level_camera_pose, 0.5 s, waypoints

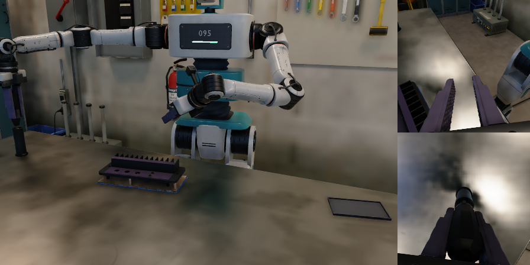R -716 326 1303, 0 100 0, 18 0 98, 33. L -99 299 1148, -54 52 66, 70 -15 70, 30. Base. Camera 495, 0 29 96, 100 0 0
R321582576500600500518500598033 L475575537446552566570485570030 B500500500

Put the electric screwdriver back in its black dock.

R321586576500600500518500598000 L475575537446552566570484570030
